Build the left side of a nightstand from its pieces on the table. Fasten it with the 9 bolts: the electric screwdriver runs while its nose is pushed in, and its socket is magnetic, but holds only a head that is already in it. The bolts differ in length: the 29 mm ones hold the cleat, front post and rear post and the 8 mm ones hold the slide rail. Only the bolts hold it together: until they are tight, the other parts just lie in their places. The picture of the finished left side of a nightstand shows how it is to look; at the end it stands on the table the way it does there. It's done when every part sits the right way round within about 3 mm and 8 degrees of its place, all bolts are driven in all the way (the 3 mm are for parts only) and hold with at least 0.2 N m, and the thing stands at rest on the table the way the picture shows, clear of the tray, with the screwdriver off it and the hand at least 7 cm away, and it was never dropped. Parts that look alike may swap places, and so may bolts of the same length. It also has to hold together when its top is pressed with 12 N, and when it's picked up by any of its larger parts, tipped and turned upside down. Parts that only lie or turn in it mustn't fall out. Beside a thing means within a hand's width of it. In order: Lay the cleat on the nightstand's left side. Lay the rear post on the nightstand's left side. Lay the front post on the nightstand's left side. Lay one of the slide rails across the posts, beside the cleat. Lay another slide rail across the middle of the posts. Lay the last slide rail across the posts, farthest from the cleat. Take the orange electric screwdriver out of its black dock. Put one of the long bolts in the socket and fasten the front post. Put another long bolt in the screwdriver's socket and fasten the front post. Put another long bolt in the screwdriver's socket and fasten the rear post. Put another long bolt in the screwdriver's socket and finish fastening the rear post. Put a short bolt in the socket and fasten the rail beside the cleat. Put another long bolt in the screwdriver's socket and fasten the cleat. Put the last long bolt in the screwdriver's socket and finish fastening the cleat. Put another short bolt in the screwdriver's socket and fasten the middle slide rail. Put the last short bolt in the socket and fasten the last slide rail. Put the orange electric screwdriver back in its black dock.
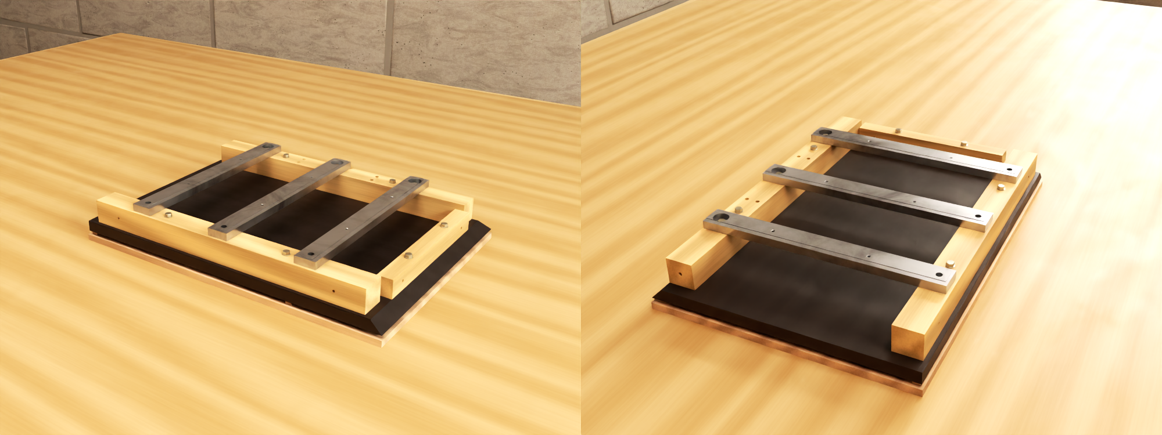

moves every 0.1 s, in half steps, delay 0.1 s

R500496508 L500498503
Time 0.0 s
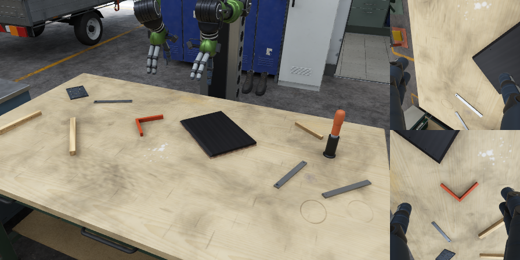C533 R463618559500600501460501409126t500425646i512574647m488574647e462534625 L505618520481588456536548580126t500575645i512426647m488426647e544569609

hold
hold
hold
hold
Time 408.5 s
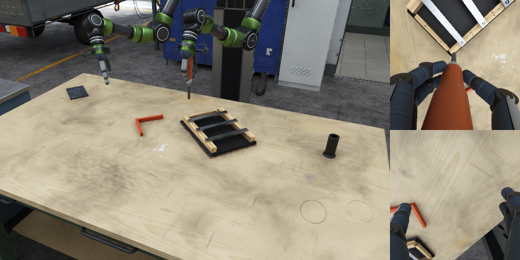C533 R386648610512599506480496598126t500425646i512574646m488574647e445614672 L484633567499600498461497408019t500517645i512480646m488480647e552614635

B493440484
B493440484
B492441484
B492443484
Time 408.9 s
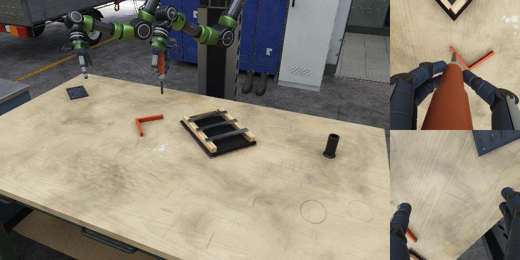C533 R358649628512599506485496599126t500425646i512574646m488574647e420614687 L453633581499600498456497410019t500517645i512480646m488480647e525614646

B493446485
B494450486
B495456488
B496462490
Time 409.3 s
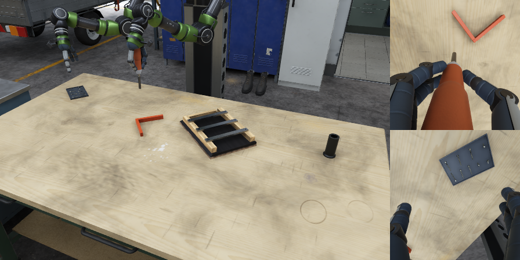C533 R335649646513599505489496599126t500425646i512574646m488574647e399614702 L428633594499600497453497412019t500517645i512480646m488480647e503614656

B497469491
B497477493
B498486496
B499494499
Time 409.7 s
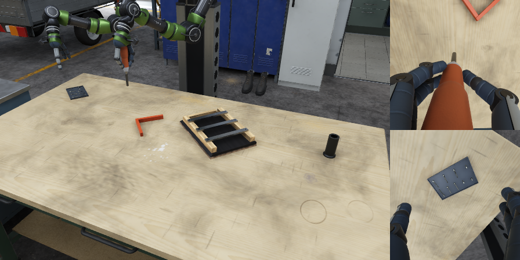C533 R324649654513599505491496600126t500425646i512574646m488574647e390615709 L416633601499600497451497413019t500517645i512480646m488480647e492614661

hold
hold
hold
hold
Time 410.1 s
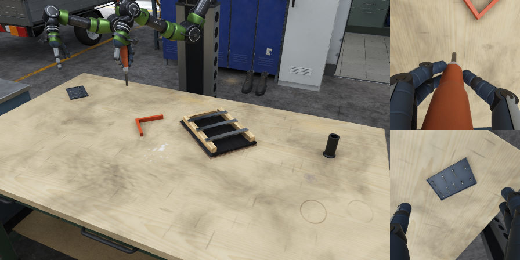C533 R324648654512599505491496599126t500425646i512574646m488574647e389614709 L417633601499600498451497413019t500517645i512480646m488480647e492614661

hold
hold
hold
hold
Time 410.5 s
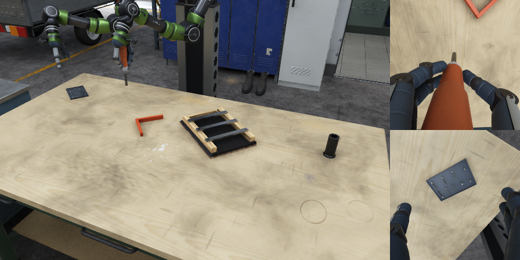C533 R324648654513599505491496600126t500425646i512574646m488574647e389614709 L416633601499600498451497413019t500517645i512480646m488480647e492614661

hold
hold
hold
hold
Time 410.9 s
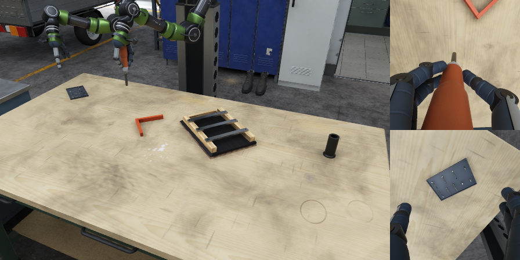C533 R324648654513599505491496599126t500425646i512574646m488574647e389614709 L416633601499600498451497413019t500517645i512480646m488480647e492614661

hold
hold
R504500501500498500500
R507508501499496501500
R510520501497490503500
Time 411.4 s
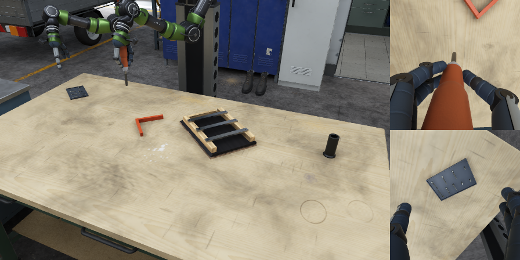C533 R324649654512599505490496599126t500425646i512574646m488574647e389614709 L416633601499600498451497413019t500517645i512480646m488480647e492614661

R514536503496482507500
R520550503494474509500
R523562503493468513500
R525568503492466511500
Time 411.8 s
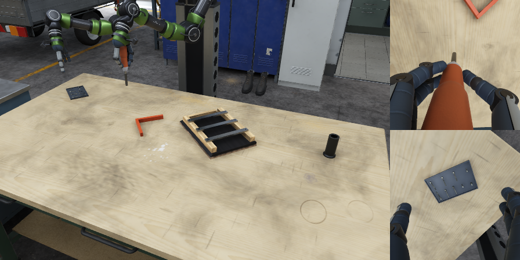C533 R326656654508600503478498598126t500425646i512574646m488574647e393617711 L416633601499600498451497413019t500517645i512480646m488480647e492614661

R524566501492468511500
R523558503493472510500
R516544501494478509500
R513530501497484506500
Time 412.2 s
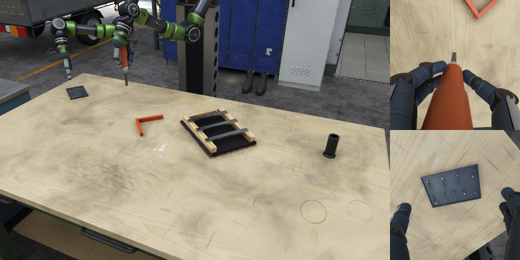C533 R329666654502600500463500593126t500425646i512574646m488574647e397619713 L416633601499600498451497413019t500517645i512480646m488480647e492614661

hold
hold
hold
Lt500480491
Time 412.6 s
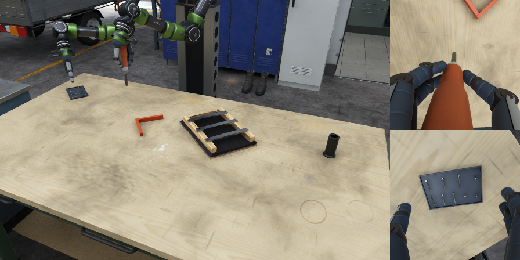C533 R330668654501600500459500591126t500425646i512574646m488574647e398620713 L416633601499600498451497413019t500517645i512480646m488480647e492614661

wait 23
Lm500520492
hold
hold
Li500519493
hold
hold
hold
hold
hold
hold
hold
hold
hold
hold
hold
hold
hold
hold
hold
R501498501t500501500i500499500m500499500
R501500501500502500500t500506502i500495502m500495502
R501504501499506499500t500512504i500490503m500490503
R501508501500514497500t500520505i500484504m500484504
R503512503499520496500t500518504i500485503m500486503
R501514501499524496500t500517502i500486502m500487502
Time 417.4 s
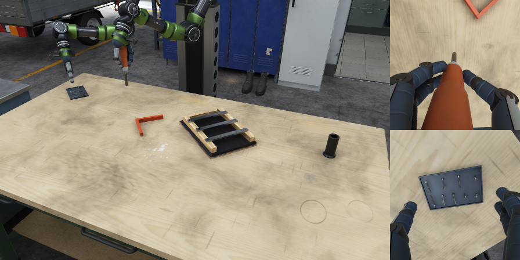C533 R330669654502600500463501593105t500440650i512562650m488562650e398620713 L416633601499600498451497413019t500517645i512480646m488480647e492614661

R501518501500526494500t500510500i500492501
R501518501499528493500t500509499i500493500m500492500
R501520501499530493500t500504498i500496499m500496499
R501520501499530493500t500506498i500494499m500494499
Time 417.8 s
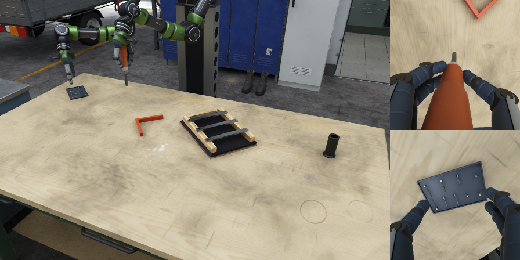C533 R330672654505600499477502597080t500454650i512551651m488551651e399620714 L416633601499600498451497413019t500517645i512480646m488480647e492614661

R500520503500530494500t500504498i500495498m500496498
R499520501500530494500t500508497i500492498m500492498
R499520501499530493500t500508497i500492498m500492498
R501520501497530494500t500516494i500485496m500484496
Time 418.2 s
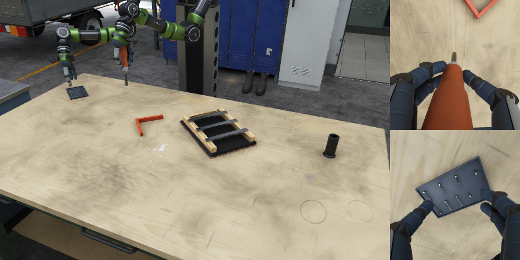C533 R329676654509600498494503600065t500461648i512543649m488543649e400621715 L416633601499600498451497413019t500517645i512480646m488480647e492614661

R501520501497528494500t500514495i500485496m500485496
R501520501499528496500t500512496i500487496m500487497
R500518503500524494500t500504498i500495497m500495498
R500514503499520496500t500503498i500497497m500497497
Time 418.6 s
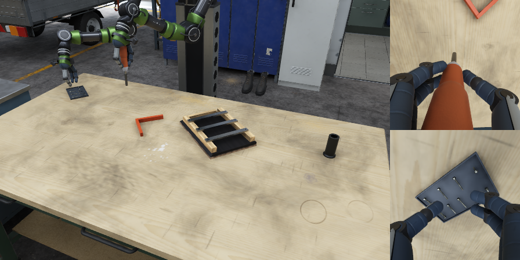C533 R329680654512599495509504599034t500477642i512527644m488528645e401621716 L416633601499600498451497413019t500517645i512480646m488480647e492614661

R500508503500514497500t500503497i500497497m500497497
Rt500503497m500497497
Rt500502497i500498498m500498498
Rt500501498i500499498m500499498
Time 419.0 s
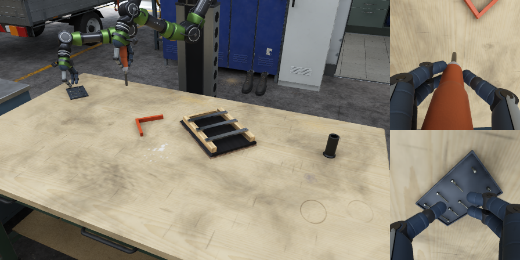C533 R329681654513599494517504598027t500480639i512524641m488524642e401622716 L416633601499600498451497413019t500517645i512480646m488480647e492614661

Rt500510488i500484483m500484483
Rt500514481m500485483
Rt500515483i500483487m500483486
Rt500498501i500500502m500500502
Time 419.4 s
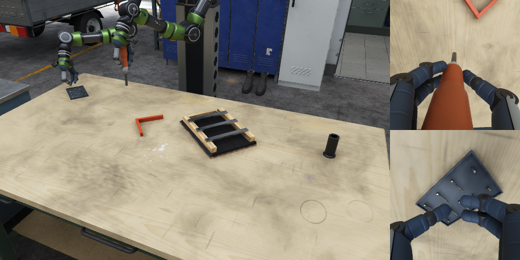C533 R329681654513599494517504598001t500492625i512510626m488510627e401622716 L416633601499600498451497413019t500517645i512480646m488480647e492614661

Rt500494507m500503505
hold
hold
hold
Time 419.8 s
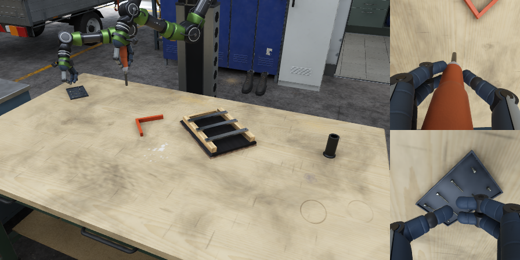C533 R329681654513599494517504598006t500488629i512511631m488511630e401622716 L416633601499600498451497413019t500517645i512480646m488480647e492614661

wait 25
R501500501
R500508500
R496520501500498500500
R492536503500496500500
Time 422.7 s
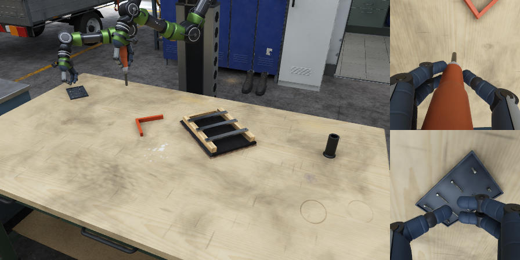C533 R328683654513599494517504598006t500488629i512511631m488511630e401621716 L416633601499600498451497413019t500517645i512480646m488480647e492614661

R490548504
R493550504500496500500
R494542503
R499528501
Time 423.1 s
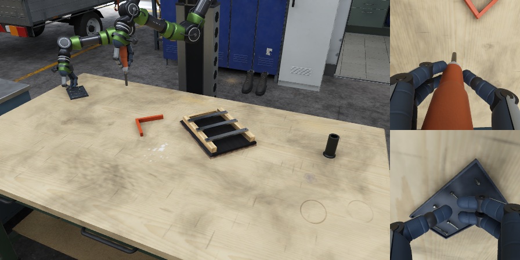C533 R327691655514599495515503599006t500488629i512511631m488511630e397620714 L416633601499600498451497413019t500517645i512480646m488480647e492614661

R501518501
hold
hold
hold
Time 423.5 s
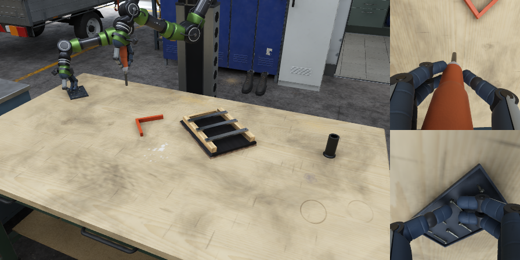C533 R326693655514599495515503599006t500488629i512511631m488511630e397620714 L416633601499600498451497413019t500517645i512480646m488480647e492614661

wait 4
R501498501
R501500501
hold
R501502501
R501502501 Li500519492
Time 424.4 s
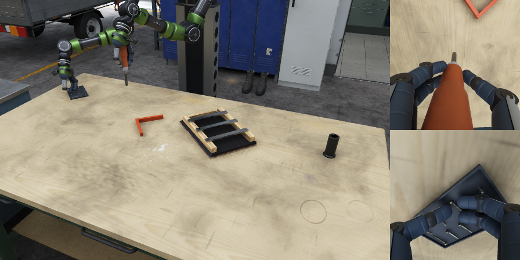C533 R326694655514599495515503599006t500488629i512511631m488511630e397619714 L416633601499600498451497413019t500517645i512480646m488480647e492614661

R503502503
R504502501
R504504501
R503506500m500501501
R501498501i500501501
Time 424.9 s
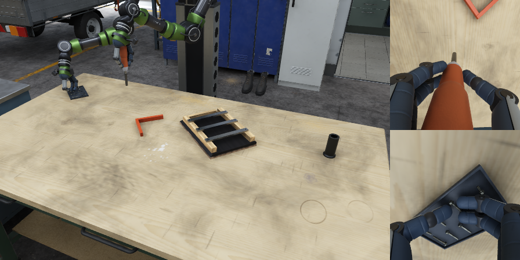C533 R326694655513599495515503599006t500488629i512511630m488511630e397619714 L416633601499600498451497413019t500517645i512480646m488480647e492613661

hold
hold
Ri500502501
hold
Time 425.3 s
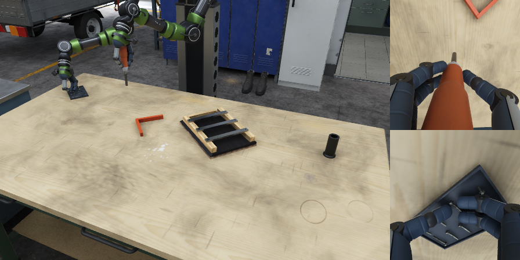C533 R326694655514599495515503599006t500488629i512511630m488511630e397619714 L416633601499600498451497413019t500517645i512480646m488480647e492613661

R504498501m500502501
hold
Ri500501501m500502501
R503500500
Rm500501501
Rm500501502
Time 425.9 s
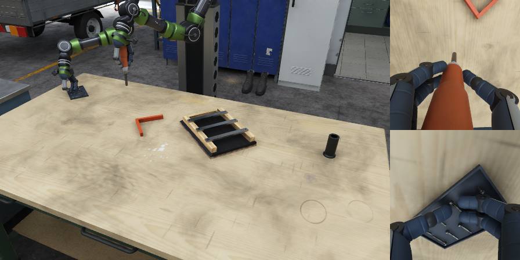C533 R326694655514599495515503599007t500488629i512512631m488512630e397619714 L416633601499600498451497413019t500517645i512480646m488480647e492614661

Rt500505500i500495500m500496500
Rm500495500
Rt500505500i500495500m500495500
Rt500504500i500495500m500495500
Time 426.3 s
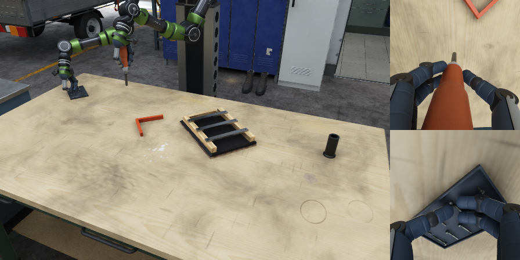C533 R326694655514599495515503599000t500492629i512508630m488508630e397619714 L416633601499600498451497413019t500517645i512480646m488480647e492614661

Rt500501499i500499500m500499500
Rt500503498i500498499m500499499
Rt500503498m500499499
Ri500498499
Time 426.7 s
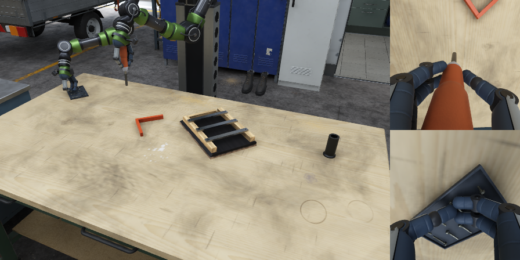C533 R326694655514599495515503599000t500494628i512506630m488505629e397619714 L416633601499600498451497413019t500517645i512480646m488480647e492614661

Rt500503499
Ri500497499m500498499
Rt500503498m500497499
hold
Rt500503498
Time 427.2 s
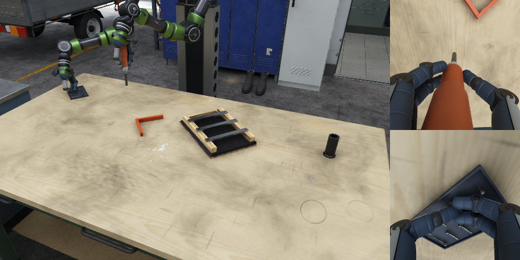C533 R326694655514599495515503599000t500496628i512505630m488505629e397619714 L416633601499600498451497413019t500517645i512480646m488480647e492614661

R501494501
R501490501i500497499
R501484501t500501500i500499500m500499500
R504480501
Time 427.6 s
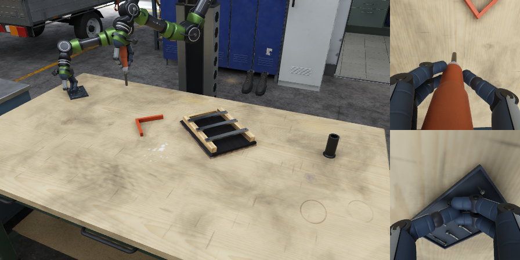C533 R326693655514599495515503599000t500497627i512504630m488505629e397620714 L416633601499600498451497413019t500517645i512480646m488480647e492614661

R507474501
R511468500
R516462499
R521458498
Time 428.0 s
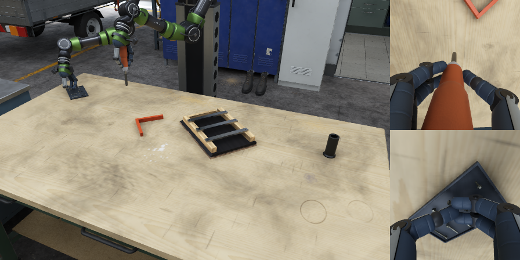C533 R327689655513599495515504599000t500496628i512504630m488505630e399620715 L416633601499600498451497413019t500517645i512480646m488480647e492614661

R521458498
R521462498
R520468500
R514478500
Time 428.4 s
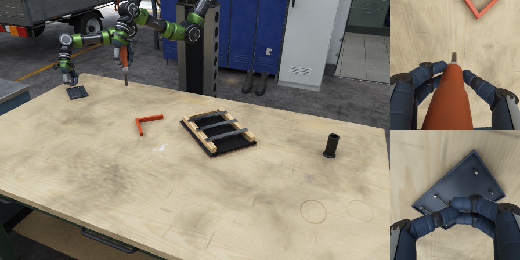C533 R330683654513599494515504599000t500496628i512504630m488505630e402622716 L416633601499600498451497413019t500517645i512480646m488480647e492614661

hold
R506494500
hold
hold
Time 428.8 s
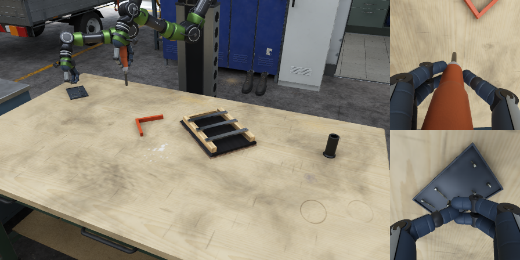C533 R331682654514599495515503599000t500496628i512504630m488505630e403622716 L416633601499600498451497413019t500517645i512480646m488480647e492614661

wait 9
R504496501
R508496497499496501500 L503498500503496500500
R516494493496490501500 L506500500508492500500
R530490484493482501500 L506504497516486501500
R541488479490476504500 L506508497523478503500
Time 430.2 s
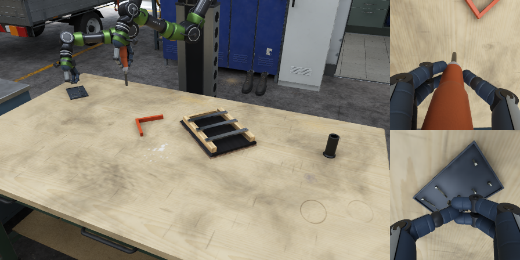C533 R332681653513599494512505599000t500496628i512504630m488505630e403623716 L416634601499600500453500412019t500517645i512480646m488480647e491613660

R554484474489470506500 L506510494528472503500
R559484471487468504500 L507512493531470503500
R564482470487464504500 L507512493533468501500
R564482467487464504500 L508514491533468501500
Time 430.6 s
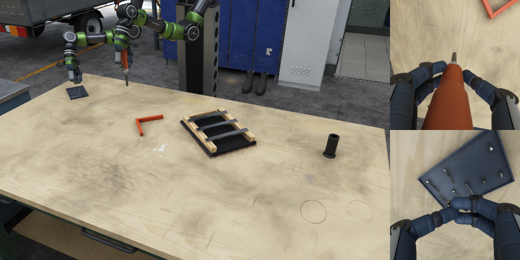C533 R340679649512599490496511599000t500496628i512504630m488505630e408624717 L417636600497599515466513407019t500517645i512480646m488480647e489610656

R564484467486462506500 L507514496535466501500
R564484467484464504500 L508514494534466503500
R564484467484462504500 L510514496535466501500
R562482469487464504500 L508514494534466503500
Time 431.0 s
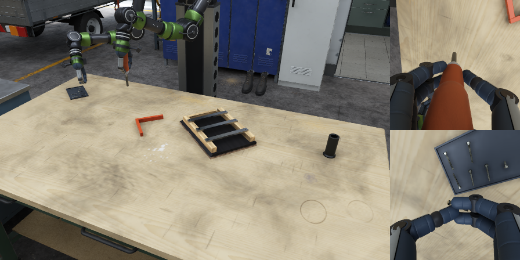C533 R350677644512598485475518595000t500496628i512504630m488505630e411625718 L417639600491594532483531406019t500517645i512480646m488481647e489607650

R565484469487462504500 L508516494534466503500
R564484467487464504500 L508516494534466503500
R564484467484462504500 L508516494534468503500
R564482467484464504500 L510514496535468501500
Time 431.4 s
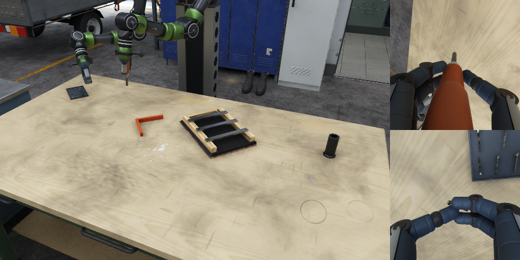C533 R360674638513597480456523587000t500496628i512504630m488505630e414626718 L418642599483586547500548412019t500517645i512480646m488481647e489604646

R565482469484464504500 L510516496535466501500
R566482470486464506500 L508514494534466503500
R568486474487462504500 L508516494534466503500
R571490477487462504500 L510516496534466503500
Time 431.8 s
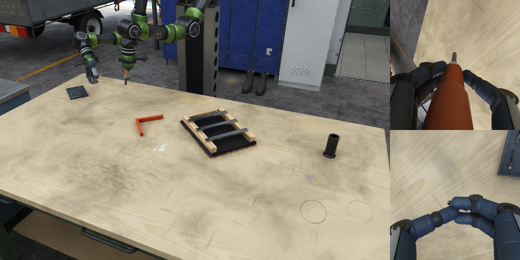C533 R370672633514596475439528574000t500496628i512504630m488505630e416626718 L418644598472576559515564425019t500517645i512480646m488481647e491603641

R573494483484464504500 L508516497534466503500
R578496487484464504500 L508518497533468501500
R581498490484464504500 L506518500530472501500
R581498490486464503500 L504518504525476500500
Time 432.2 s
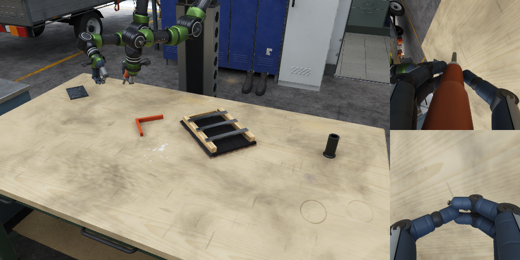C533 R382671630517594471425531558000t500496628i512504630m488505630e420627719 L419647598460563566526577442019t500517645i512480646m488481647e493601638

R581500490486464503500 L499516510518482501500
R578500490486464503500 L494518517511488500500
R575502493486466503500 L489518523
R568500494486470503500 L487516524
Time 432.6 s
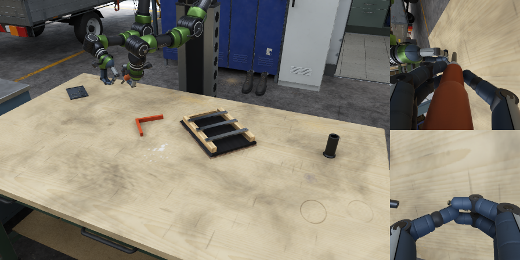C533 R394671628521592468414533539000t500496628i512504630m488505630e423627720 L418651599453556568531583453019t500517645i512480646m488481647e493602638

R554498494489476503500 L489512520
R540498497493482501500 L493508516
hold
R511498500
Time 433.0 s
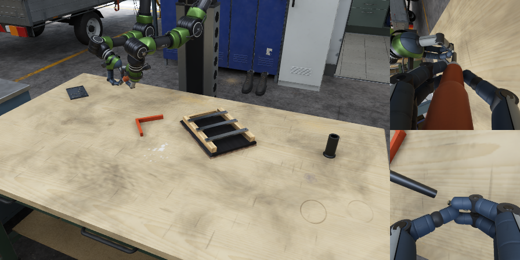C533 R402671627524591465409534525000t500496628i512504630m488505630e424628721 L416653602453556568532583454019t500517645i512480646m488481647e493602639

hold
hold
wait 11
L506496506
L510496513
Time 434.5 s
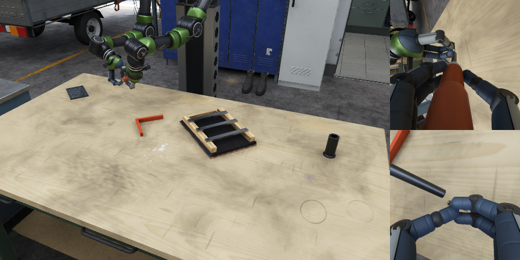C533 R403671627525590465409534524000t500496628i512504630m488505630e424628721 L416653603453556568532583454019t500517645i512480646m488481647e493603639

L510498516i500518493
L504500516
L500502511
L497502508
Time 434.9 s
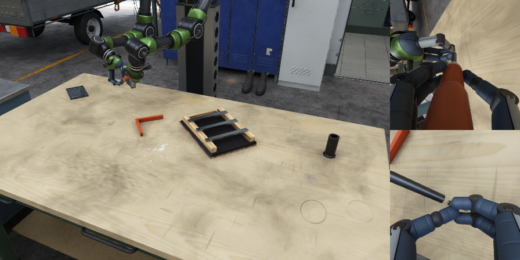C533 R403671627525590465409534524000t500496628i512504630m488505630e424628721 L417653605453556568532583453019t500517645i512480646m488481647e494605641

R501498501 L499502507
L499502507
L500502506
L499500507500500503500
